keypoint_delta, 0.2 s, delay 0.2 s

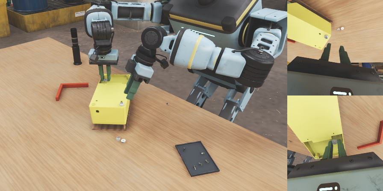R -158 529 1048, 0 100 8, -100 0 5, 16. L -49 477 826, -40 91 -11, 26 0 -97, 28. Base. Camera 656, 0 51 86, 100 0 0

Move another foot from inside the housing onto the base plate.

R500488499495501501504501500 L500499500500501500500501500 B500500500
